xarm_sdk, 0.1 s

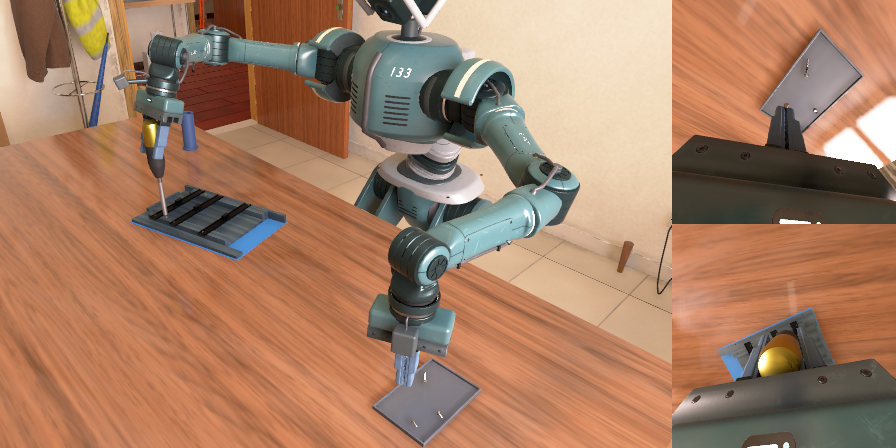R 548 -262 190, 33 3 -94, 10 -100 0, 37. L 538 459 59, 0 0 -100, -44 90 0, 2. Base. Camera 1020 807 647, -60 -63 -50, -73 69 2
right.set_servo_cartesian([548.2, -261.8, 190.4, 179.7, -19.3, 5.8])
right.set_gripper_position(287)
left.set_servo_cartesian([537.6, 459.4, 58.9, 179.9, 0.1, -154.0])
left.set_gripper_position(12)
base.move(0.0, 0.0, 0.0)

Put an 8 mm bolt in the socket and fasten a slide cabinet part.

right.set_servo_cartesian([547.9, -261.7, 191.7, 179.7, -19.4, 5.8])
right.set_gripper_position(0)
left.set_servo_cartesian([537.6, 458.0, 58.9, 179.9, 0.1, -154.0])
left.set_gripper_position(0)
base.move(0.0, -0.1, 0.0)
